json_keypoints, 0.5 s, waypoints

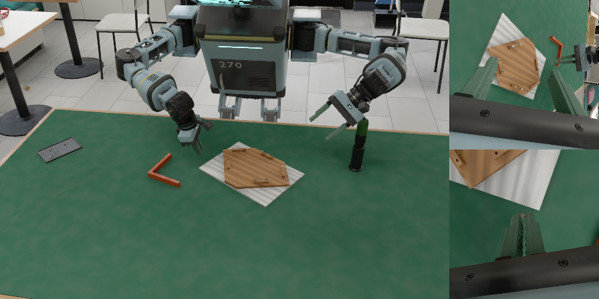R 546 -92 837, -16 20 -97, 98 -6 -17, 6. L 575 317 984, 33 -72 -61, -26 -70 67, 69. Base. Camera 1770 258 1752, -79 -17 -59, -18 98 -4
{"right": {"points": [565.3, -116.6, 953.2, 533.4, -91.4, 839.6, 559.1, -92.9, 835.0]}, "left": {"points": [534.7, 403.2, 1057.7, 563.1, 286.3, 1013.9, 585.9, 348.2, 954.1]}, "base": [0.0, 0.0, 0.000]}

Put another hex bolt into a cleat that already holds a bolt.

{"right": {"points": [568.6, 44.6, 940.0, 558.5, 100.8, 834.1, 578.2, 103.8, 835.6]}, "left": {"points": [534.8, 403.2, 1057.8, 563.2, 286.3, 1014.1, 586.0, 348.2, 954.2]}, "base": [0.1, 0.2, 0.000]}
